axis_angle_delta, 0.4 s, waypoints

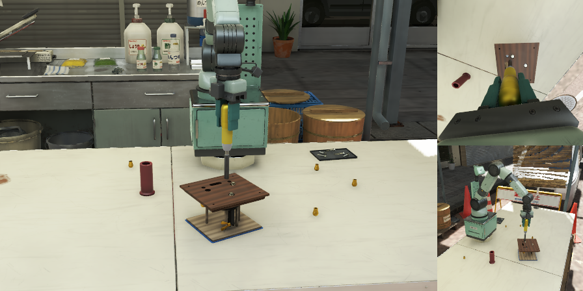R 455 -53 279, 1 0 -100, 82 57 0, 35. Camera 1838 -210 707, -94 9 -33, 9 100 1

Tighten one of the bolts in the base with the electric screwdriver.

position: 0.2 0.1 0.1; rotation: 0.03 -0.03 1.00 0.3; gripper: 2.5
